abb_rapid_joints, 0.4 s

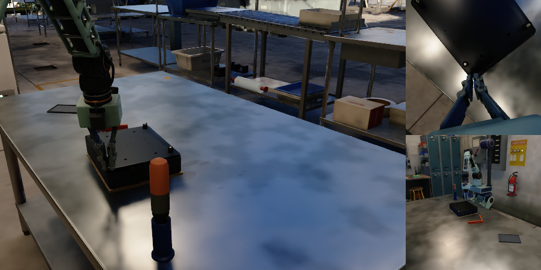R joints -14 27 25 115 -14 32 -11, 412 290 86, 9 14 -99, 85 -52 1, 4. Torso joints 282. Base. Camera 84 -580 532, 54 75 -38, 81 -59 -1
MoveAbsJ [-14.3,27.0,24.9,115.0,-14.1,31.6,-11.0], vmax, fine, tool0;
g_MoveTo 4.5;
Set_torso [281.7];
Set_base [0.0,0.0,0.0];

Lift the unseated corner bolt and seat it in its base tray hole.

MoveAbsJ [-14.3,26.9,24.9,115.1,-14.1,31.6,-11.0], vmax, fine, tool0;
g_MoveTo 0.0;
Set_base [0.0,-0.1,0.0];
